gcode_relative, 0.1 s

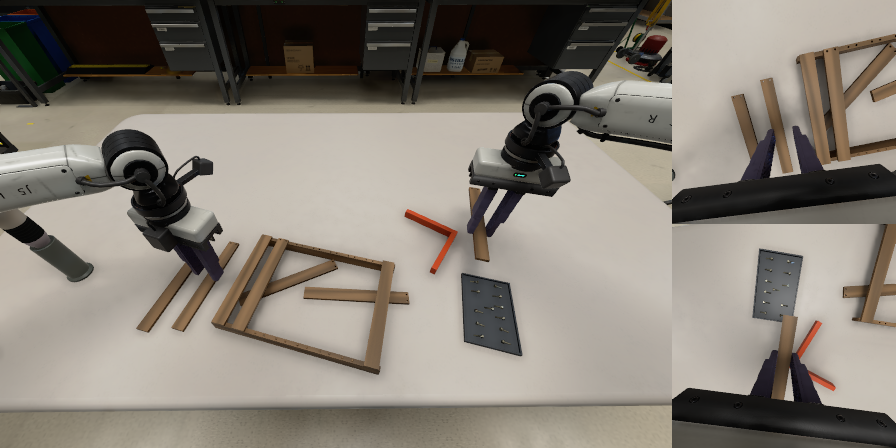R 516 -297 94, 0 0 -100, 26 97 0, 24. L 441 255 51, 0 0 -100, -32 -95 0, 33. Base. Head 0 48. Camera 149 0 513, 67 0 -74, 0 -100 0

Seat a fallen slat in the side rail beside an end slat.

T1 G91 G1 X0.0 Y0.0 Z0.0 A0.0 B0.0 C0.0 S0.0
T2 G91 G1 X0.3 Y-16.6 Z3.0 A0.0 B-0.1 C-4.9 S32.7
